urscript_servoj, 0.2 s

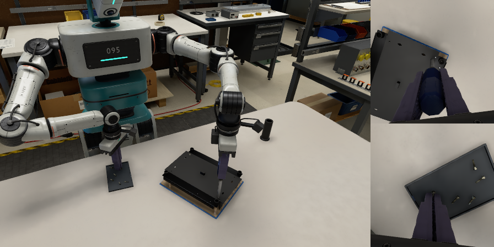R joints 62 26 -102 121 -124 84 53, 266 -67 15, 0 -1 -100, 73 -68 0, 2. L joints 89 24 -91 55 -90 89 -89, 608 214 184, 0 0 -100, 86 -50 0, 29. Torso joints 391. Base. Camera 1091 -165 782, -74 37 -57, 43 90 2
servoj([1.0777, 0.4599, -1.7715, 2.1180, -2.1659, 1.4645, 0.9200]) # right
rq_move(251) # right
servoj([1.5520, 0.4238, -1.5825, 0.9609, -1.5738, 1.5478, -1.5582]) # left
rq_move(198) # left
set_torso([0.391])
set_base([0.000, 0.000, 0.0000])

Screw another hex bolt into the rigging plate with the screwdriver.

servoj([1.0761, 0.4611, -1.7745, 2.1145, -2.1715, 1.4626, 0.9174]) # right
rq_move(255) # right
servoj([1.5386, 0.4271, -1.5856, 0.9654, -1.5761, 1.5342, -1.5567]) # left
rq_move(255) # left
